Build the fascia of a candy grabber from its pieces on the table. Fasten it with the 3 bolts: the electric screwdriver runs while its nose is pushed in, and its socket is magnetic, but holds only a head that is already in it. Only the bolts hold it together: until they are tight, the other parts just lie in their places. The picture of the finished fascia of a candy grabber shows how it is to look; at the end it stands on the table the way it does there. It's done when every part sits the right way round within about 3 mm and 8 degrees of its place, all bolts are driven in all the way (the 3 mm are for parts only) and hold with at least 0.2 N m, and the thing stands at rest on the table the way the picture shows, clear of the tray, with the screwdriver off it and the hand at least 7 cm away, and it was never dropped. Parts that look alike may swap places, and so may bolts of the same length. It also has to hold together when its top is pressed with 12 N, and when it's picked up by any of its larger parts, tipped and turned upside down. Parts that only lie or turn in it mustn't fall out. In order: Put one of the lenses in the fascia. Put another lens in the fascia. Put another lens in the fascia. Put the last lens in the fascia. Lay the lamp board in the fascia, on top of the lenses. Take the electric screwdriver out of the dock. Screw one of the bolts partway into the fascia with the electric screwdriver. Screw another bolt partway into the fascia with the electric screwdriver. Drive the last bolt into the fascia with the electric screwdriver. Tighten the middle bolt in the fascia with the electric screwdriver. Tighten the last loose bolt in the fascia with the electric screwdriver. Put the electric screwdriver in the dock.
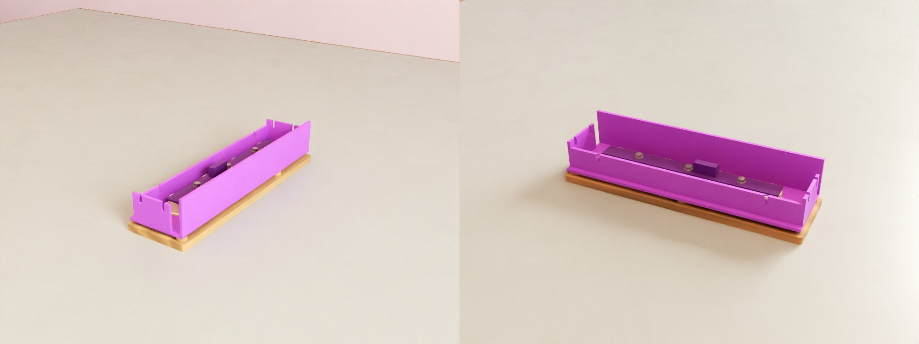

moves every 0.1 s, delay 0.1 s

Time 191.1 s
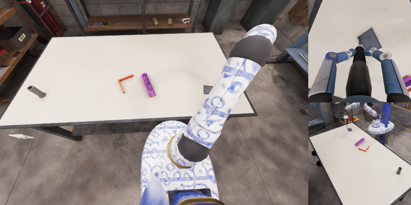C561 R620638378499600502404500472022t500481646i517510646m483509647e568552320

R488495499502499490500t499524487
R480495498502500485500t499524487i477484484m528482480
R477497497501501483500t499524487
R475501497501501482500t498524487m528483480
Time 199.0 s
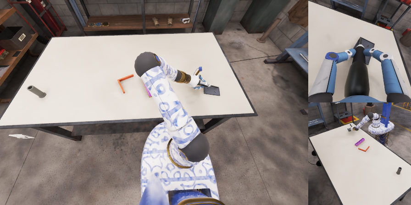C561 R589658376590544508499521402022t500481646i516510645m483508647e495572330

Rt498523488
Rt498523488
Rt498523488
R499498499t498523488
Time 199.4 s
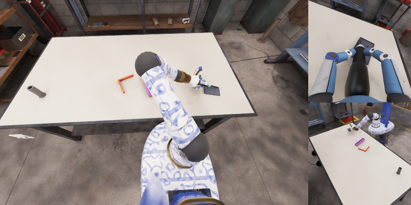C561 R589658376590544508499521402022t500481646i517509645m483509647e495572330

R496497497t498523488
R492495495t498523488e493497494
R489494494t498524488
R488495494t498524487i474484482m527483480
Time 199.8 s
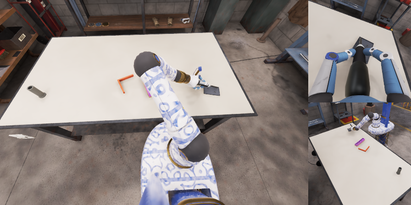C561 R587657375590544508498521402022t500481646i518507645m485511646e492571328

R490496495t499524487
R494497497t499524487i473485482m526482481
Rt499524487i473486482
Rt499524487
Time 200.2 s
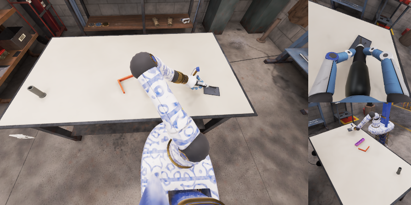C561 R584656373590544508498521402022t500481647i518507645m485511646e491570326

Rt499524487i473486482m526481480
Rt499524487
Rt499524487
Rt499524487
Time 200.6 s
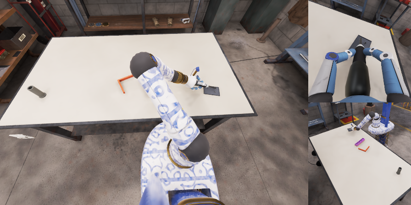C561 R584656373590544508498521402022t500481647i518508645m484510646e491570326

Rt499524487
Rt499524487m528484481
Rt499524487
Rt499524487
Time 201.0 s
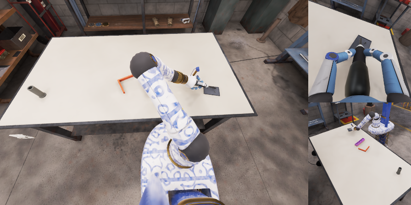C561 R584656373590544508498521402022t500481647i517510645m483508646e491570326

Rt499524487i475483482
Rt499524487
Rt499524487
Rt499524487
Rt499524487
Rt499524487
Rt499524487
Rt499524487m528485481
Rt499524487i475482482
Rt499524487
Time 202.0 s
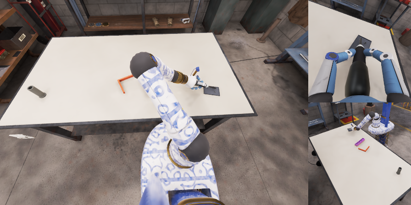C561 R584656373590544508498521402022t500481647i517510645m483509647e491570326

Rt499524487
Rt499524487i474483482
Rt499524487
Rt499524487
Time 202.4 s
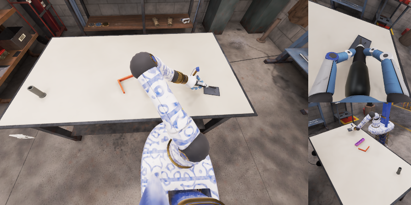C561 R584656373590544508498521402022t500481647i517508645m484510647e491570326

Rt499524487m527482481
Rt499524487i473485483
Rt499524487
Rt499524487i473486483
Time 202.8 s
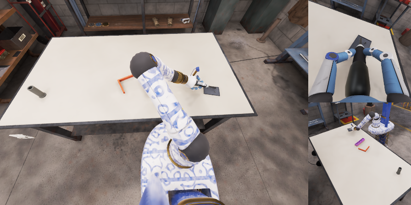C561 R584656373590544508498521402022t500481647i518508645m484510647e491570326

Rt499524487m527482480
Rt499524487
Rt499524487
Rt499524487i474483482
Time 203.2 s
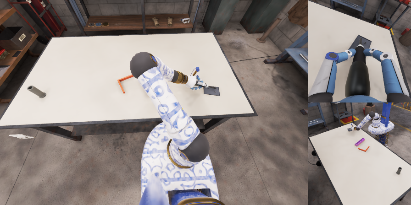C561 R584656373590544508498521402022t500481647i516510645m483509647e491570326

Rt499524487
Rt499524487
Rt499524487
Rt499524487
Rt499524487
R501496500501501502500t499524487m528485481
R503487502501502507500t499524487
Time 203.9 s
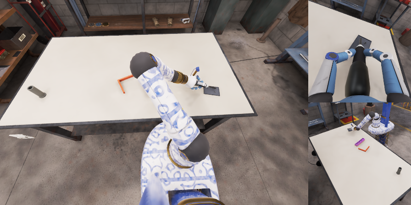C561 R584656373590544508498521402022t500481647i516510645m483508647e491570326

R506479503502504512500t499524487i475483483
R508474504502505515500t499524487m529485480
R507472504502506517500t499524487i475482482
R506473504503506518500t499524487
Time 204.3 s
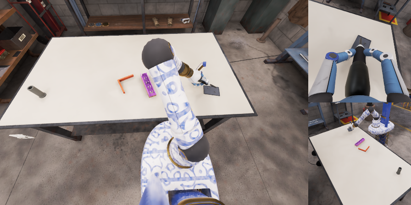C561 R586648375581559504489523403022t500481647i517510645m483509647e503556323

R505475504503506519500t499524487
R506477505503506519500t499524487m527483481
R507477505503506519500t499524487i473486483
R508479505503506519500t499524487
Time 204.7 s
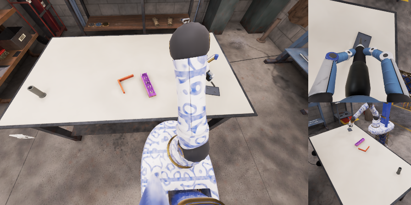C561 R588638376562578501474522406022t500481647i518507645m484511646e522543316

R508481504503505519500t499524487m526481481
R509483503503505518500t499524487
R509484502503506519500t499524487
R510487501503506519500t499524487
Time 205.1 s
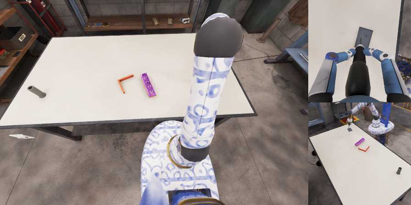C561 R591631378540592501461517409022t500481647i518508646m484510646e535538311

R511489501503506519500t499524487e533501496
R511490500502506519500t499524487i473486483e544502492
R512490500503506519500t499524487e551504489
R513491499503506518500t499524487e551506487
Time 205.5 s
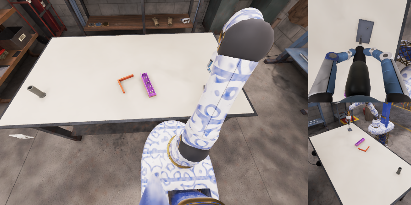C561 R594626378514599502450508414022t500481647i518508646m484510646e549538309

R506491499503505516500t499524487i473487483e542507488
R490490501502504510500m526481480
R472490504
R459494506500502501500
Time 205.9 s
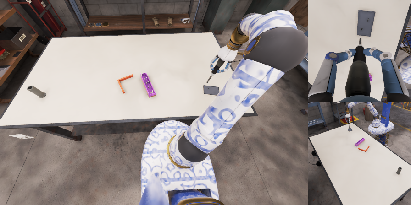C561 R591622378496600505443502418022t500481647i517508646m484510646e562538303

R456497507t499524487
R455499507500502501500t499524487
R454499507500502500500t499524487i473487483
R454499507500502500500m526480480
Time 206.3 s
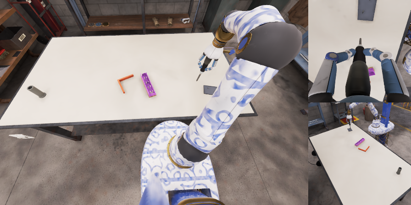C561 R575622381496600505441502419022t500481647i517508646m484510646e557536303

R453499507500502500500
R454499507500502501500
R453500507500502501500t499524487
R453500507t499524487m528483481
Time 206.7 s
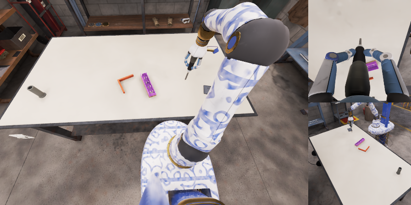C561 R555622384496600505439502421022t500481647i516510645m482508647e551535304

R453499506500502500500t499524487i476484483m529484480
R454498506t499524486m530485480
R455499506500502500500t499524487
R455500507500502501500t499524487i477483483m530485480
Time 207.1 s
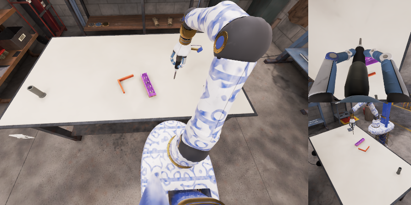C561 R533622388497600505436502423022t500481646i515511645m481508647e544536307

R454499507500502501500t499524487
R454499506500502500500t499524487
R454498506500502500500t499524487m530485480
R454498507500502501500t499524487i476483483
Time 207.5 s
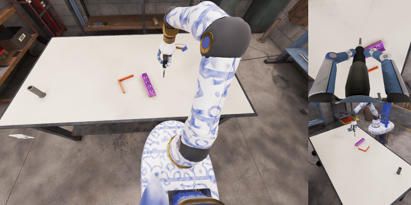C561 R513622391497600505434502425022t500481646i516510645m482508647e537539312

R454499507500502501500t499524487
R454499507501502500500t499524487
R455501507501502500500t499524487m528482480
R462505505t499524487
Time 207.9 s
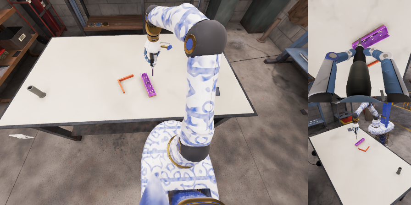C561 R496622394497600505432502427022t500481646i517508646m484511647e531542317

R472510504t499524487
R484514502t499524487i473486483
R493514501t499524487m527481480
Rt499524487
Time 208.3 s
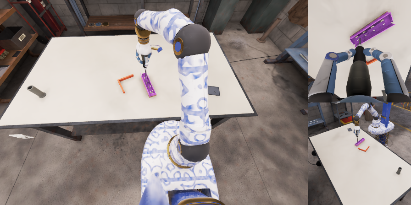C561 R485627395497600505432502427022t500481646i517508646m484510647e525547322

R500501500t499524487i473486482
Rt499524487
Rt499524487
Rt499524487
Rt499524487
